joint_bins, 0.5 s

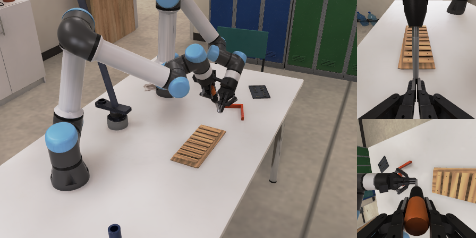R joints 34 14 105 140 64 40, 436 124 223, 3 55 -84, -1 -84 -55, 33. L joints -22 4 138 118 46 57, 439 245 77, -2 -76 -65, -100 3 1, 2. Camera 1014 -1300 1013, -40 76 -52, 89 45 -2

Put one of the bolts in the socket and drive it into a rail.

128 128 128 128 128 128 44 126 131 129 130 129 125 0
